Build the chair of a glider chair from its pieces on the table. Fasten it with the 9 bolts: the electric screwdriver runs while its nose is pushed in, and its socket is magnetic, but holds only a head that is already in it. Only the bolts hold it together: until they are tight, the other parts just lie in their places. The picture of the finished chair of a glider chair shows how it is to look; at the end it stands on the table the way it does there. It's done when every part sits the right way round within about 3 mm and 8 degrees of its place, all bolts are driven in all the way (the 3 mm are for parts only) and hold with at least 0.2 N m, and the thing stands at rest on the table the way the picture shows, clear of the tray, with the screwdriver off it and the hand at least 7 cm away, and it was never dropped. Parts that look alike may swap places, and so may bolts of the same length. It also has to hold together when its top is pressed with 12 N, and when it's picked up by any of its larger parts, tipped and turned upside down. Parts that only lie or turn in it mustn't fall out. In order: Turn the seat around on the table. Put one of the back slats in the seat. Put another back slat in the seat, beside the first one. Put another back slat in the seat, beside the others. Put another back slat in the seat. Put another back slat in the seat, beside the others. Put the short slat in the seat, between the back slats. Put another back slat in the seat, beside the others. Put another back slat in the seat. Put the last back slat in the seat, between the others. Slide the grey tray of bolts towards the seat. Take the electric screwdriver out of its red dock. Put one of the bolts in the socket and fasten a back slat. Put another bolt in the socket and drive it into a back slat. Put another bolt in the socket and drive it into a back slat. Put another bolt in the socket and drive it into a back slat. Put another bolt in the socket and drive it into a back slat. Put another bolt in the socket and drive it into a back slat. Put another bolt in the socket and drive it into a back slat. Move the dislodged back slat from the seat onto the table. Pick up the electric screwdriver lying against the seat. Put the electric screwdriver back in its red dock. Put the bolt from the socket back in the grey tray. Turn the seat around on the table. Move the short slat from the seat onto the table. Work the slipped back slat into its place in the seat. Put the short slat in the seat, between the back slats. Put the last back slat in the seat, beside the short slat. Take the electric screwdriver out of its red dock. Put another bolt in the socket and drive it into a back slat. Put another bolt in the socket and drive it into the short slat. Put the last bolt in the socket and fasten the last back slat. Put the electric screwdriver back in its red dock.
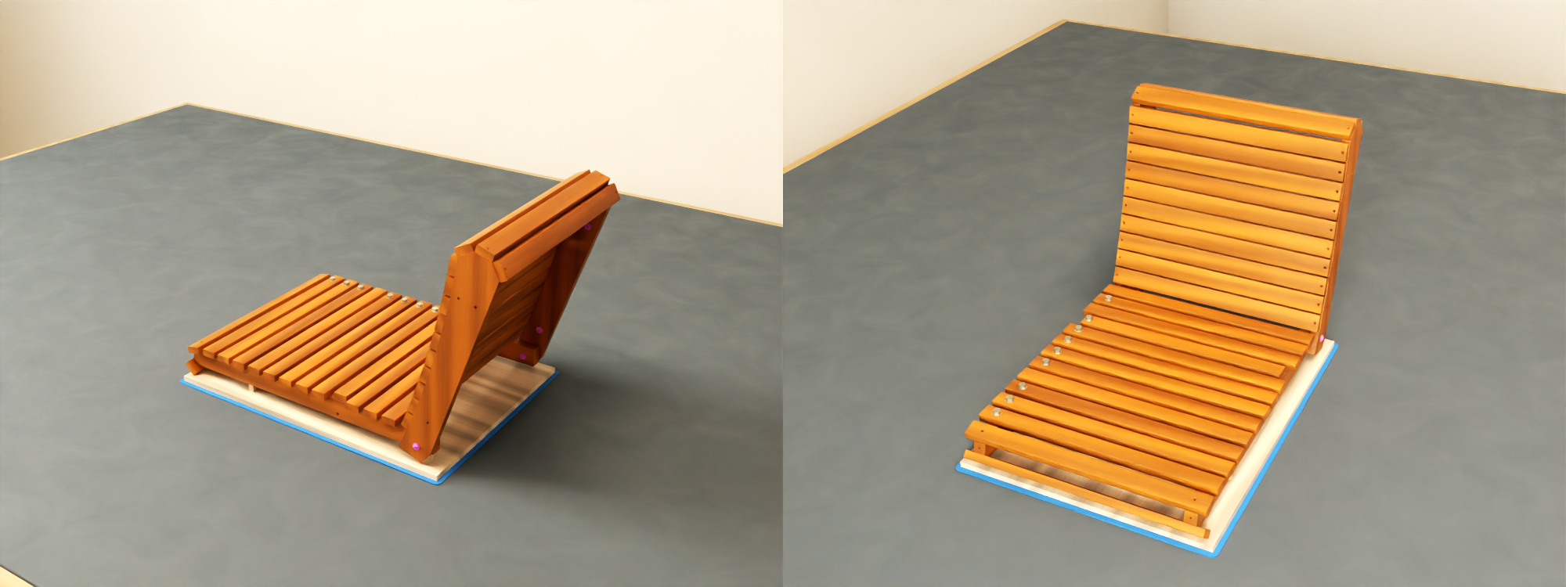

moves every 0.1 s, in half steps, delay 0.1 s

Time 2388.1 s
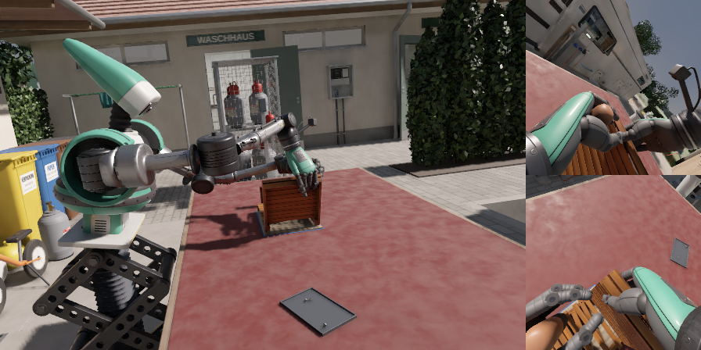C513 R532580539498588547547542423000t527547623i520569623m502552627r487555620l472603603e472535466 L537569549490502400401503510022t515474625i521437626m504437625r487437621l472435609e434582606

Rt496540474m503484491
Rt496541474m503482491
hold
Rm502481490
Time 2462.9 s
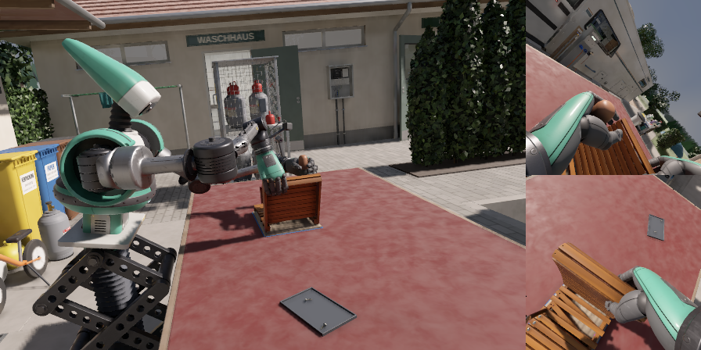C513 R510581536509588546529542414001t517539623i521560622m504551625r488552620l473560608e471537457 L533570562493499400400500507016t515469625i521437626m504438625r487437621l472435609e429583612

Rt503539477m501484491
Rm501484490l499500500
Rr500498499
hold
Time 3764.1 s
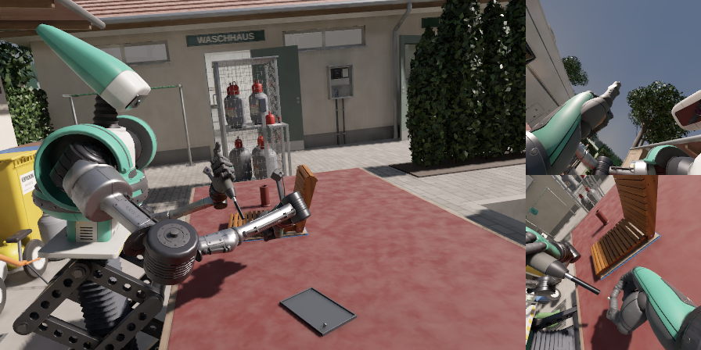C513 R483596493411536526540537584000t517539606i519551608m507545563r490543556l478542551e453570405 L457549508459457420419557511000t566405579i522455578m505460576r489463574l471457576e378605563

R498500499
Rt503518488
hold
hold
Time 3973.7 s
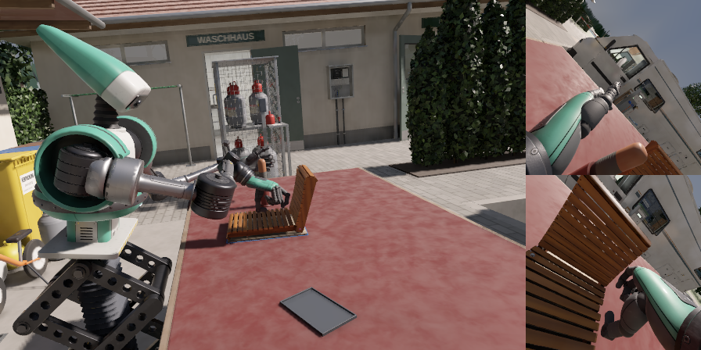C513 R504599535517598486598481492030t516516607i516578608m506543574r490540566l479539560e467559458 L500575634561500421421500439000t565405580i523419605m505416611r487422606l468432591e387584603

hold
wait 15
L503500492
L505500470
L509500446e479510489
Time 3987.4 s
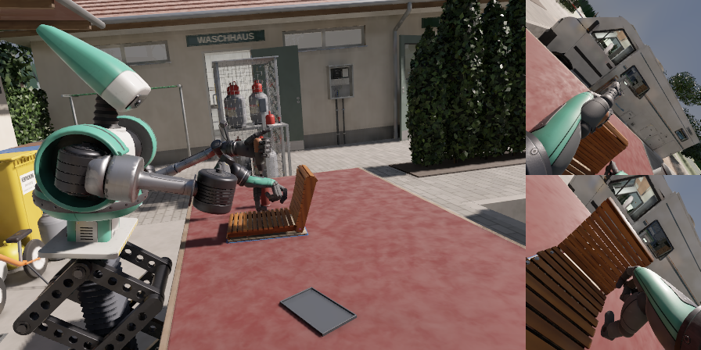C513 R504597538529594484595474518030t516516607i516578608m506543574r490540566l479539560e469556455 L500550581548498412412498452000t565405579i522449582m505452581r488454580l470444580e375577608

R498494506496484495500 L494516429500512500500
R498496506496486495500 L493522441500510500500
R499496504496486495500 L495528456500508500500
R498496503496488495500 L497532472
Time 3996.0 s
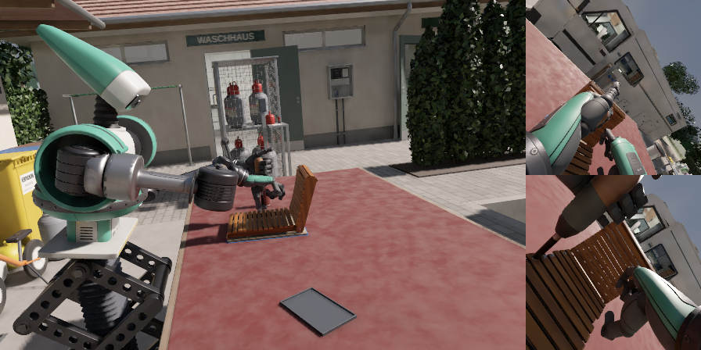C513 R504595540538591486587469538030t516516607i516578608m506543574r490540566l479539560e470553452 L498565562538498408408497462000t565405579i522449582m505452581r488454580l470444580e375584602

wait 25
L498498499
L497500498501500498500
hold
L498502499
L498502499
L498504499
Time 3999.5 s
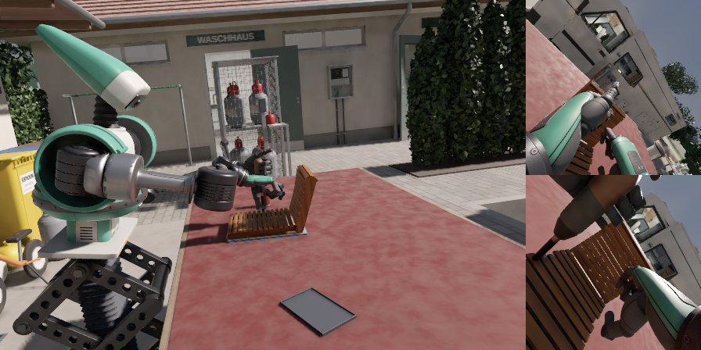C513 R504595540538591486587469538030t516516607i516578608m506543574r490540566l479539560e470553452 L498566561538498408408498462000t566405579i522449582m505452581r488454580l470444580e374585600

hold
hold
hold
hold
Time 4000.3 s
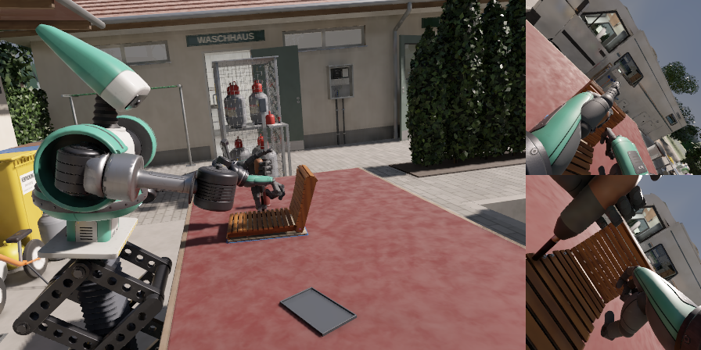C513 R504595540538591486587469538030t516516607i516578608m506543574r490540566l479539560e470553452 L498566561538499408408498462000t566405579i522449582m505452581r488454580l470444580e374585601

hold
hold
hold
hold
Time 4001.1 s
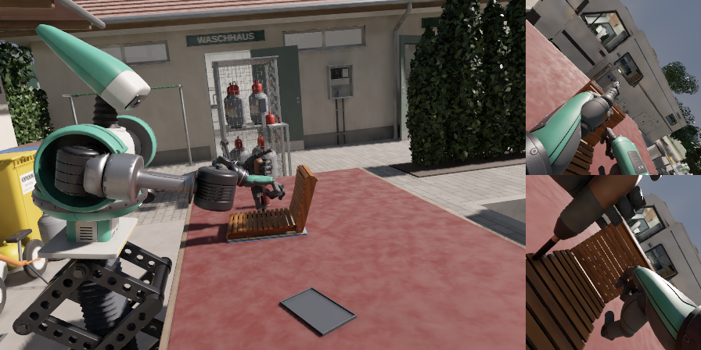C513 R504595540538591486587469538030t516516607i516578608m506543574r490540566l479539560e470553452 L498566561538499408408498462000t566405579i522449582m505452581r488454580l470444580e374585601

hold
hold
hold
hold
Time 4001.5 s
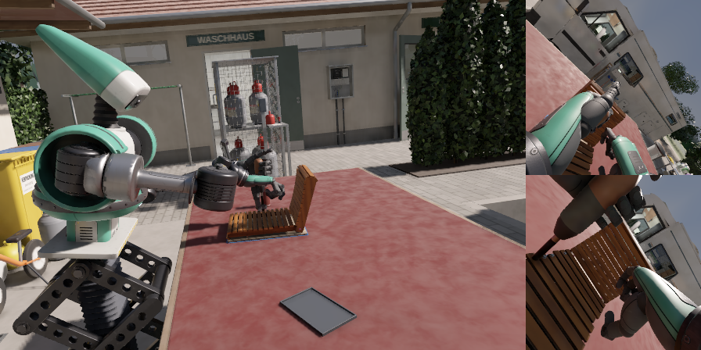C513 R504595540538591486587469538030t516516607i516578608m506543574r490540566l479539560e470553452 L498566561538499408408498462000t566405579i522449582m505452581r488454580l470444580e374585601

hold
hold
hold
hold
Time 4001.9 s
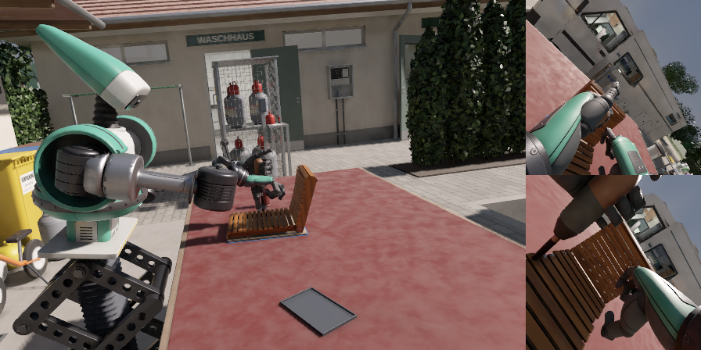C513 R504595540538591486587469538030t516516607i516578608m506543574r490540566l479539560e470553452 L498566561538499408408498462000t566405579i522449582m505452581r488454580l470444580e374585601

hold
hold
hold
hold
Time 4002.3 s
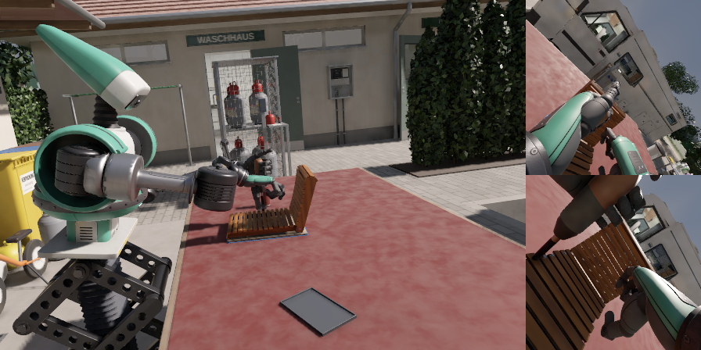C513 R504595540538591486587469538030t516516607i516578608m506543574r490540566l479539560e470553452 L498566561538499408408498462000t566405579i522449582m505452581r488454580l470444580e374585601

hold
hold
hold
hold
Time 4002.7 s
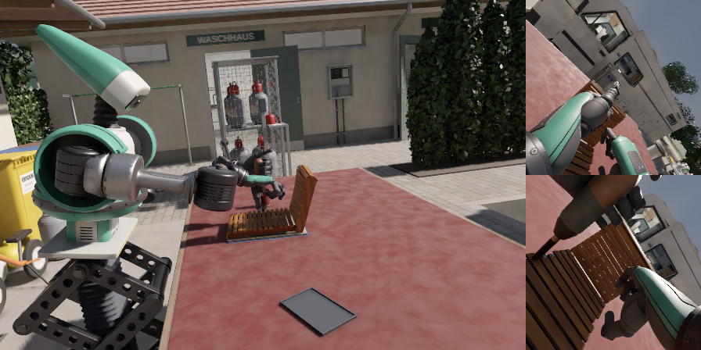C513 R504595540538591486587469538030t516516607i516578608m506543574r490540566l479539560e470553452 L498566561538499408408498462000t566405579i522449582m505452581r488454580l470444580e374585601

hold
hold
hold
L500500500500500500500
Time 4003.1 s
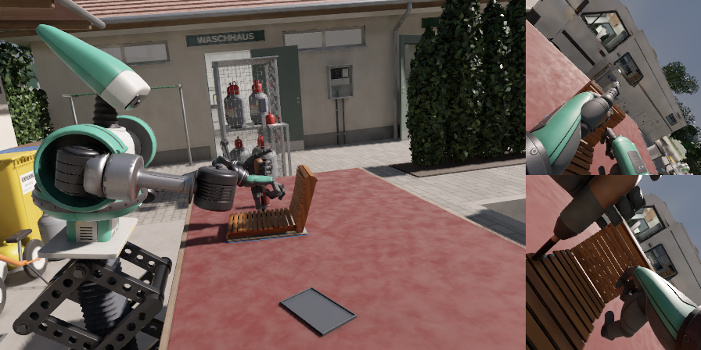C513 R504595540538591486587469538030t516516607i516578608m506543574r490540566l479539560e470553452 L498566561538499408408498462000t566405579i522449582m505452581r488454580l470444580e374585601

Li500501497
hold
hold
hold
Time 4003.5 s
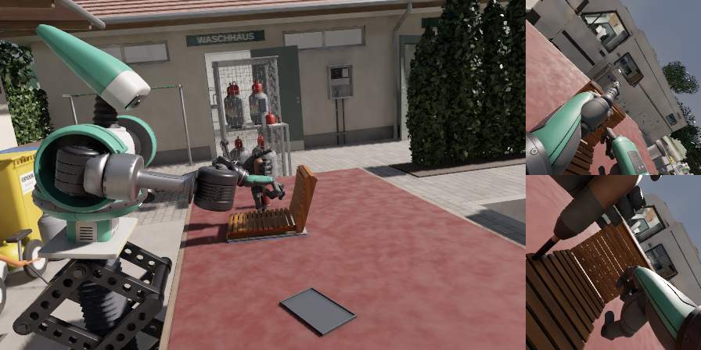C513 R504595540538591486587469538030t516516607i516578608m506543574r490540566l479539560e470553452 L498566561538499408408499462000t566405579i522449582m505452581r488454580l470444580e374585601

hold
hold
hold
hold
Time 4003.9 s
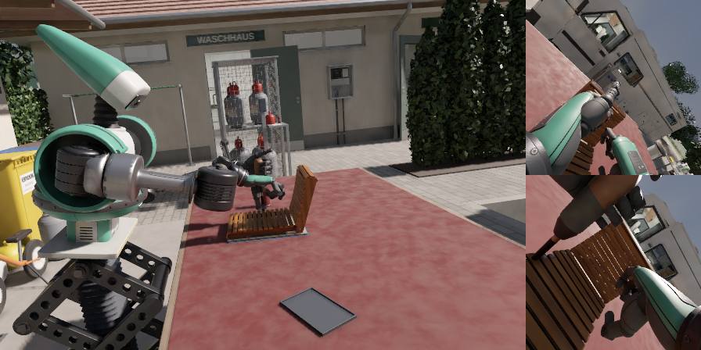C513 R504595540538591486587469538030t516516607i516578608m506543574r490540566l479539560e470553452 L498566561538499408408499462000t566405579i522449582m505452581r488454580l470444580e374585601

hold
hold
hold
hold
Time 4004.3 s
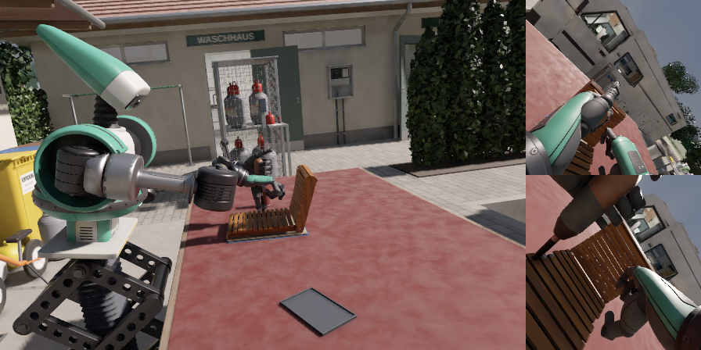C513 R504595540538591486587469538030t516516607i516578608m506543574r490540566l479539560e470553452 L498566561538499408408499462000t566405579i522449582m505452581r488454580l470444580e374585601

hold
hold
hold
hold
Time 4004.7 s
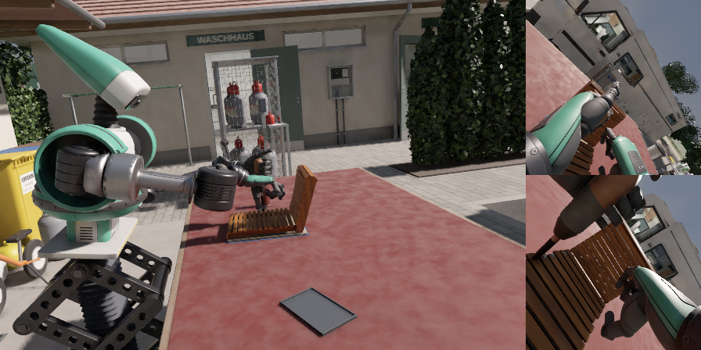C513 R504595540538591486587469538030t516516607i516578608m506543574r490540566l479539560e470553452 L498566561538499408408499462000t566405579i522449582m505452581r488454580l470444580e374585601

hold
hold
hold
hold
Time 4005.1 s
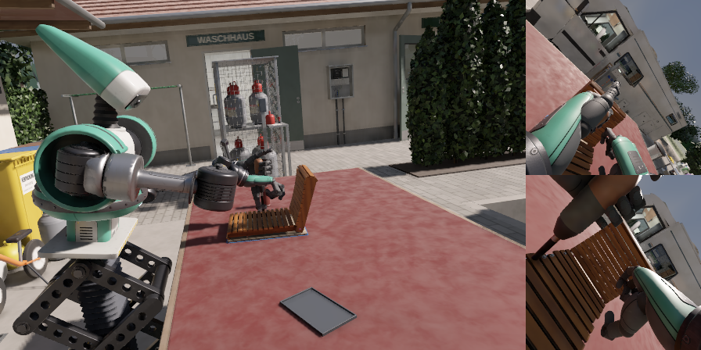C513 R504595540538591486587469538030t516516607i516578608m506543574r490540566l479539560e470553452 L498566561538499408408499462000t566405579i522449582m505452581r488454580l470444580e374585601

hold
hold
hold
hold
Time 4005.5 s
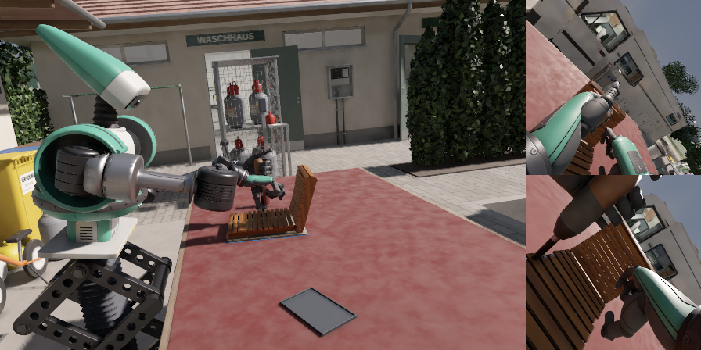C513 R504595540538591486587469538030t516516607i516578608m506543574r490540566l479539560e470553452 L498566561538499408408499462000t566405579i522449582m505452581r488454580l470444580e374585601

hold
hold
hold
hold
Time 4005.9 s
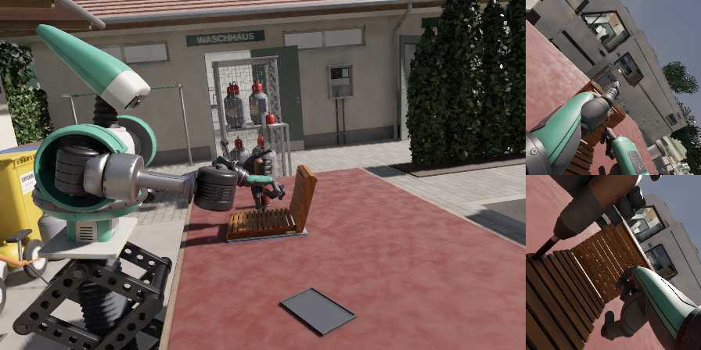C513 R504595540538591486587469538030t516516607i516578608m506543574r490540566l479539560e470553452 L498566561538499408408499462000t566405579i522449582m505452581r488454580l470444580e374585601

hold
hold
L500500500498500499500
L500502500
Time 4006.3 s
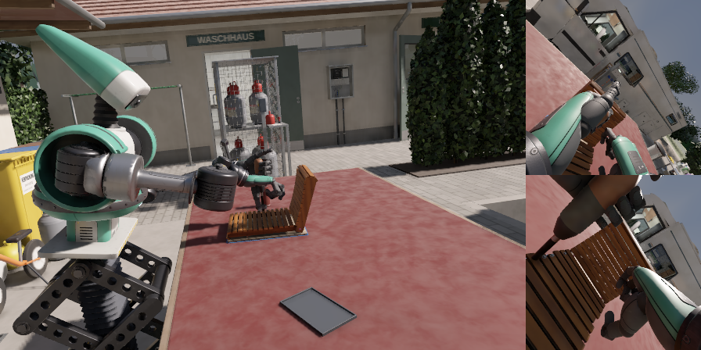C513 R504595540538591486587469538030t516516607i516578608m506543574r490540566l479539560e470553452 L498566561538499408408499462000t566405579i522449582m505452581r488454580l470444580e374585601

L500506500497500501500r500501497
L500508500497500501500
L500510500
Lr500501496
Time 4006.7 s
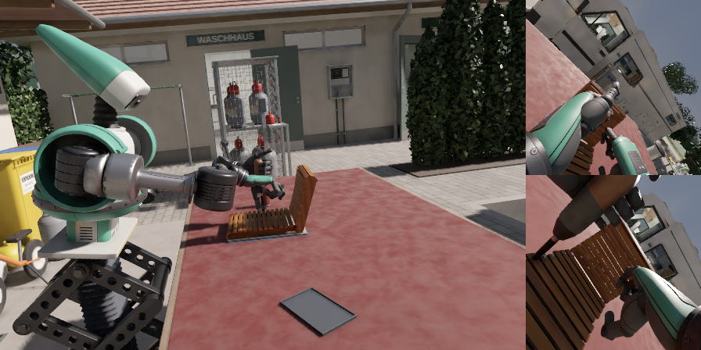C513 R504595540538591486587469538030t516516607i516578608m506543574r490540566l479539560e470553452 L498566562538498408408498462000t566406579i522449582m505452581r488454580l470444580e374586600

L501508498496500499500
Lm500501496
hold
hold
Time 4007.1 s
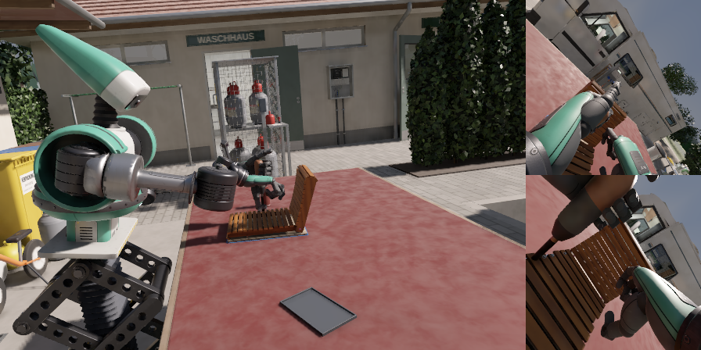C513 R504595540538591486587469538030t516516607i516578608m506543574r490540566l479539560e470553452 L498567562539498408408499461000t567406579i522449582m505452581r488454580l470444580e374587599

L499504497
Li500501497
Lm500501496l501501499
hold
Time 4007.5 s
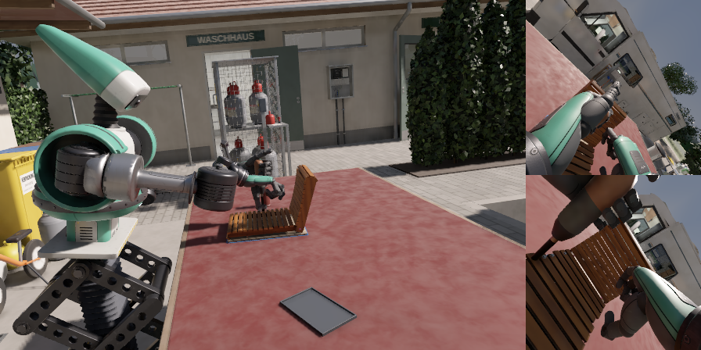C513 R504595540538591486587469538030t516516607i516578608m506543574r490540566l479539560e470553452 L498567562539498408408500461000t567406579i522449582m505453581r488455580l470444580e374587599

hold
Ll500501499
hold
hold
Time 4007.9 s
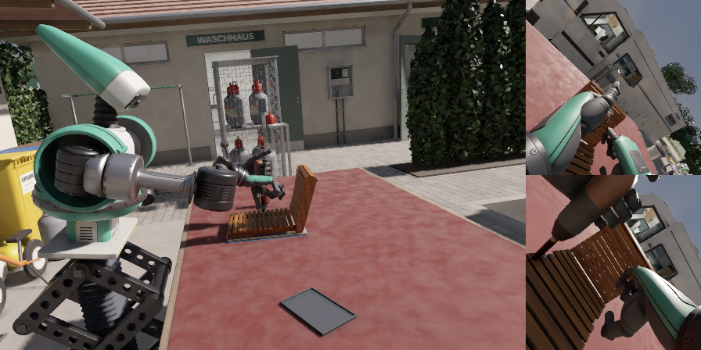C513 R504595540538591486587469538030t516516607i516578608m506543574r490540566l479539560e470553452 L498567562538498408408500462000t567406579i522449582m505453581r488455580l470445580e374587599

Ll500501499
hold
hold
hold
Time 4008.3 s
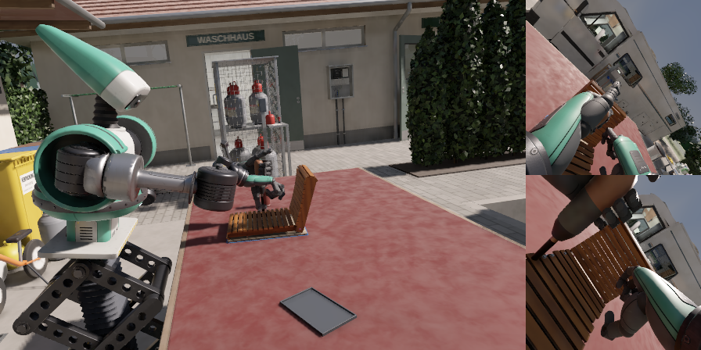C513 R504595540538591486587469538030t516516607i516578608m506543574r490540566l479539560e470553452 L498567562538498408408500462000t567406579i522449582m505453581r488455579l470446580e374587599

hold
hold
hold
hold
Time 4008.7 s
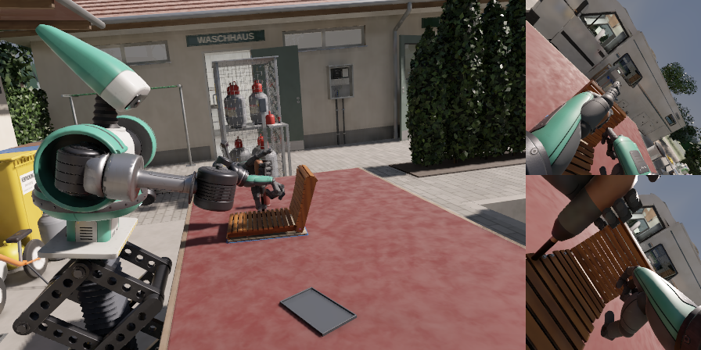C513 R504595540538591486587469538030t516516607i516578608m506543574r490540566l479539560e470553452 L498567562538498408408500462000t567406579i522449582m505453581r488455579l470446580e375587599

hold
hold
L498500499498500503500
L498488499501500503500e498484518
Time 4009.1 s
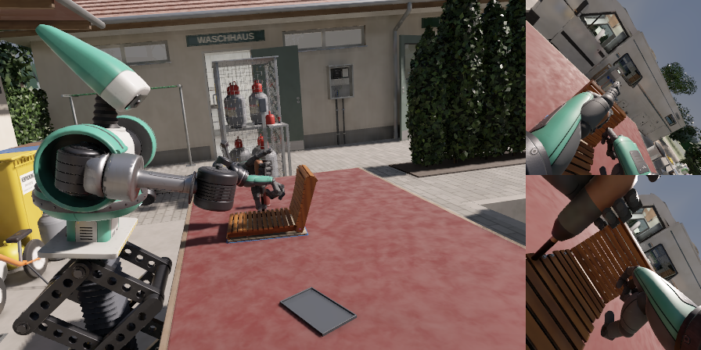C513 R504595540538591486587469538030t516516607i516578608m506543574r490540566l479539560e470553452 L498567562538498408408500462000t567406579i522449582m505453581r488455579l470446580e375587599

L498478499
L498468499i500501497
L498470499
L498482499m500500496l500501499
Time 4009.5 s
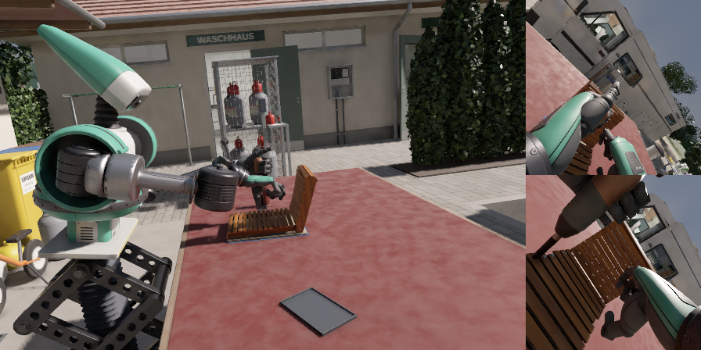C513 R504595540538591486587469538030t516516607i516578608m506543574r490540566l479539560e470553452 L498564561538498408408499462000t566406579i522449582m505453581r488455579l470446580e375584602

L500492500
hold
hold
Ll500501499
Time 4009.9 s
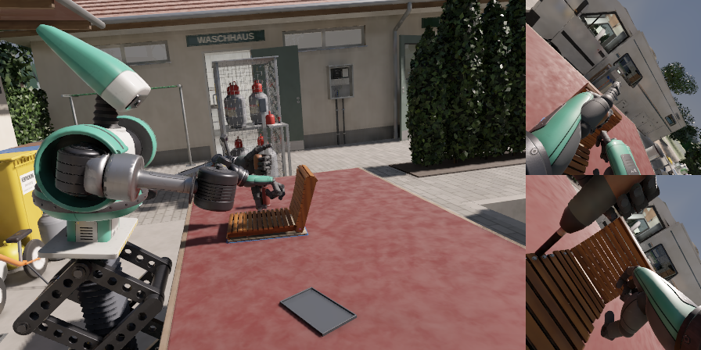C513 R504595540538591486587469538030t516516607i516578608m506543574r490540566l479539560e470553452 L498562561538498408408499462000t566406579i522450582m505453581r488455579l470446579e375583603

L498498499502500501500
hold
hold
hold
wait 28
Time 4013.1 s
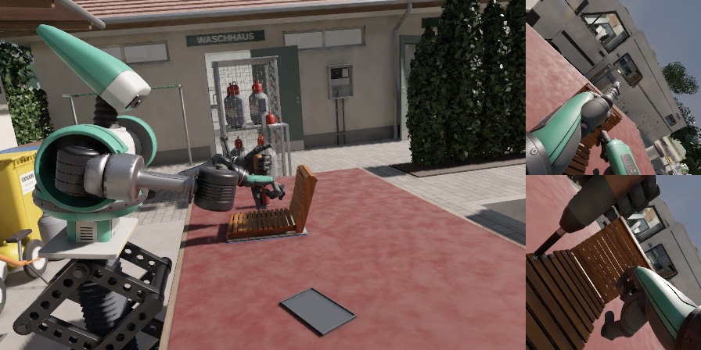C513 R504595540538591486587469538030t516516607i516578608m506543574r490540566l479539560e470553452 L498562561538498408408498462000t566406579i522450582m505453581r488455579l470447579e375583604

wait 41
L493500500
L486502500501500498500
L478504500
L478506500502500497500
L487508498
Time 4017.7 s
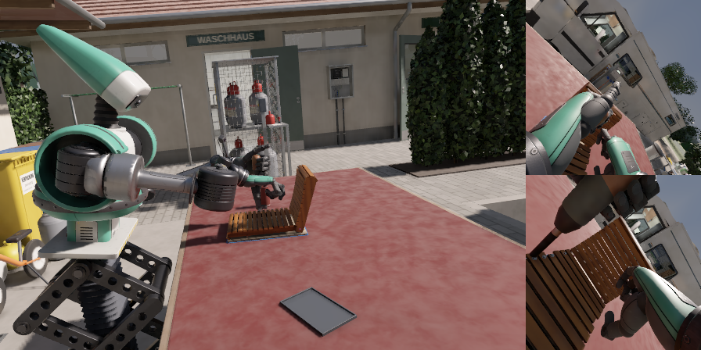C513 R504595540538591486587469538030t516516607i516578608m506543574r490540566l479539560e470553452 L496562562539498408408499461000t566406579i522450582m505453581r488455579l470447579e373584602

L494510498
L499508497
L500506500
hold
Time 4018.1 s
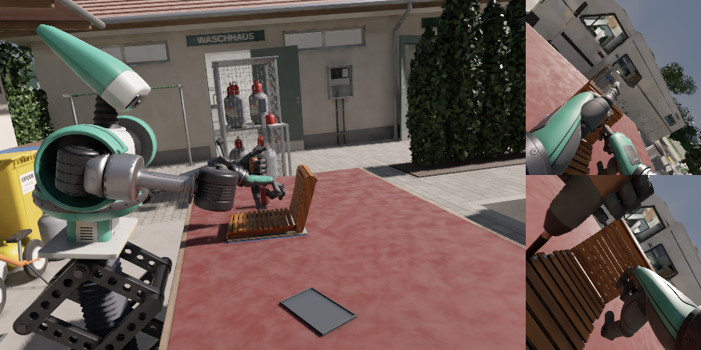C513 R504595540538591486587469538030t516516607i516578608m506543574r490540566l479539560e470553452 L494565561539498408408500461000t566406579i522450582m505453581r488455579l470447579e371586599

L500500500
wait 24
L497500501502500501500
hold
L498502499
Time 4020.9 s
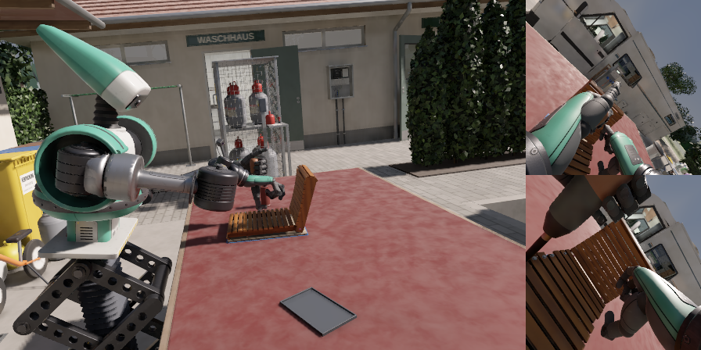C513 R504595540538591486587469538030t516516607i516578608m506543574r490540566l479539560e470553452 L494565561538498408408500462000t566406579i522450582m505453581r488455579l470447579e371586599

hold
L500504500
L500502500
hold
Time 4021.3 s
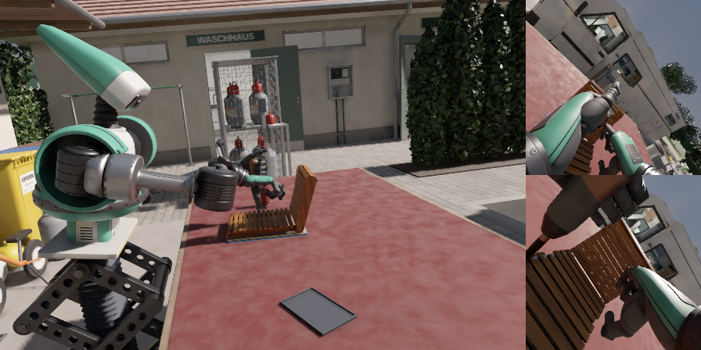C513 R504595540538591486587469538030t516516607i516578608m506543574r490540566l479539560e470553452 L494566561538498408408500462000t566406579i522450582m505453581r488455579l470447579e370586599

hold
hold
hold
hold
